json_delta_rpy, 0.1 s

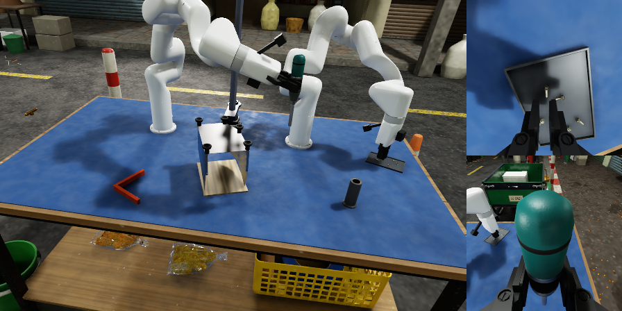R 472 239 418, 0 94 -34, 100 0 0, 34. L 160 673 48, 1 1 -100, -78 63 0, 11. Camera 1356 196 705, -84 -11 -53, -15 99 4

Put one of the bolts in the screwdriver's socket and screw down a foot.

{"right": {"grip": 0.27}, "left": {"position": {"x": -0.1, "y": -0.2, "z": -1.1}}}
